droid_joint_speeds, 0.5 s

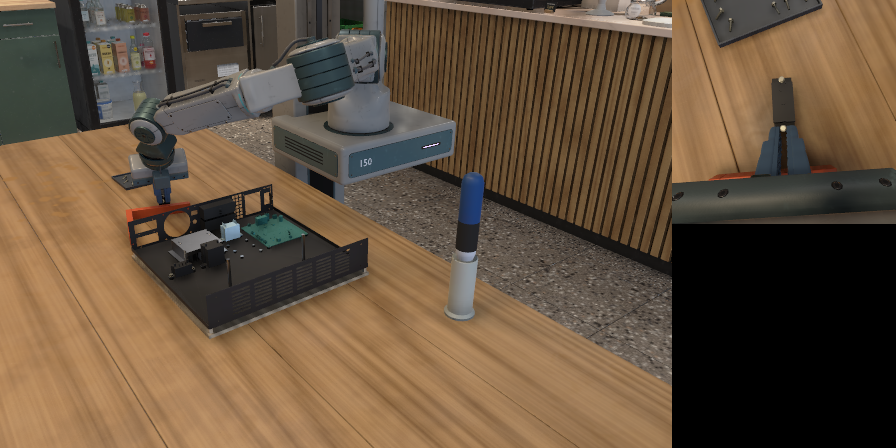R joints 43 82 -73 108 61 55 59, -55 -449 786, -45 16 -88, 29 96 3, 6. Torso joints 503. Base. Camera 1146 -868 1304, -72 54 -43, 59 81 0

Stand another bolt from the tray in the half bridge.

[0.00, 0.00, 0.00, 0.00, 0.00, 0.00, 0.00, 1.00, 0.000, 0.000, 0.000, 0.000]
